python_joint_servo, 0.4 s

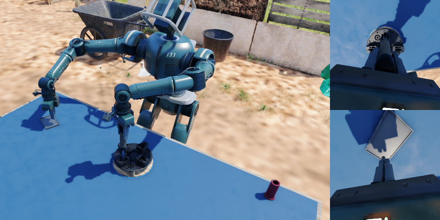R joints 83 62 -103 74 -86 70 76, 493 -455 57, 1 2 -100, -91 -42 -1, 3. L joints 105 14 -110 68 -70 82 26, 555 72 221, 0 0 -100, -41 -91 0, 35. Torso joints 376. Base. Camera 1268 615 980, -74 -36 -57, -48 87 7
right.servo_j([1.447, 1.088, -1.805, 1.283, -1.508, 1.214, 1.327])
right.gripper.move(0.003)
left.servo_j([1.841, 0.251, -1.911, 1.189, -1.227, 1.424, 0.447])
left.gripper.move(0.035)
torso.move(0.376)
base.move(0.000, 0.000, 0.000)

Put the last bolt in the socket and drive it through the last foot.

right.servo_j([1.432, 1.151, -1.721, 1.408, -1.367, 1.216, 0.964])
right.gripper.move(0.000)
left.servo_j([1.933, 0.244, -1.860, 1.243, -1.179, 1.503, 0.514])
left.gripper.move(0.000)
